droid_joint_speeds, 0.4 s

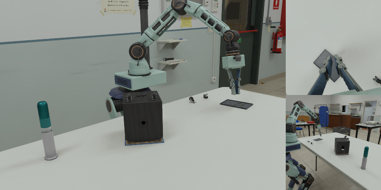R joints -49 41 -31 90 17 45 38, 567 235 855, 19 -6 -98, -39 -92 -2, 12. Torso joints 279. Base. Camera 1296 -863 1216, -79 55 -28, 58 81 -5

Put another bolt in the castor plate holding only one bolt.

[-0.07, 0.21, 0.06, -0.14, 0.02, 0.01, 0.15, 0.91, 0.000, 0.000, 0.000, 0.000]
